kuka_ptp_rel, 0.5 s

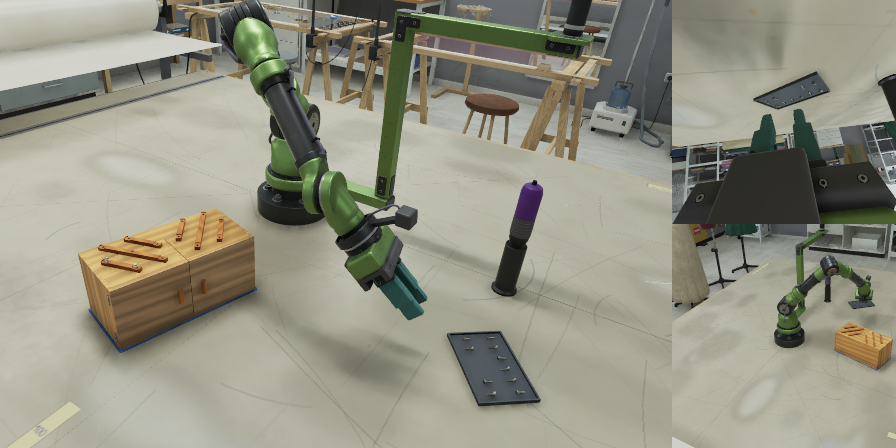R joints -8 40 43 104 21 31 83, 283 422 860, -17 67 -72, -97 -24 0, 24. Camera 879 607 1348, -75 -42 -51, -52 85 6

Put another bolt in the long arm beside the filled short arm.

PTP_REL {A1 -6.31, A2 18.43, A3 5.52, A4 -15.38, A5 -7.13, A6 8.93, A7 -11.96}
